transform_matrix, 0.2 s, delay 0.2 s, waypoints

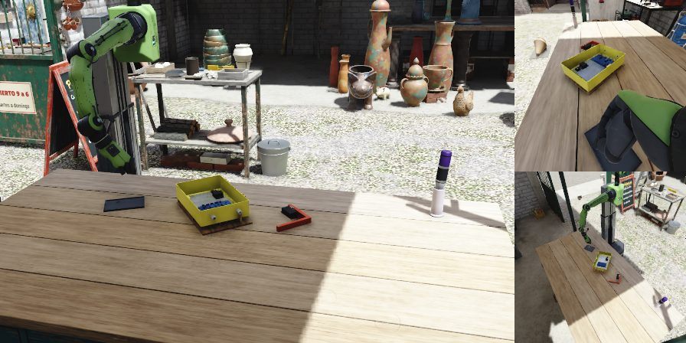R 191 -611 890, 0 53 -85, 81 -50 -31, 0, tips 18 41 106, 19 54 107, 6 44 66, -10 42 59. Base. Camera 956 -2353 1590, -15 92 -37, 99 15 -3
matrix: 0.587 0.809 0.000 0.191 0.686 -0.497 0.531 -0.611 0.430 -0.312 -0.847 0.890; gripper: 0.000; thumb: 0.018 0.041 0.106; index: 0.019 0.054 0.107; middle: 0.006 0.044 0.066; ring: -0.010 0.042 0.059
base: 0.000 0.000 0.000

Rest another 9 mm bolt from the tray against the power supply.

matrix: 0.593 0.805 -0.001 0.181 0.685 -0.503 0.527 -0.616 0.423 -0.313 -0.850 0.889; thumb: 0.018 0.043 0.105; index: 0.019 0.052 0.105; middle: 0.006 0.045 0.066
base: 0.000 0.000 -0.022
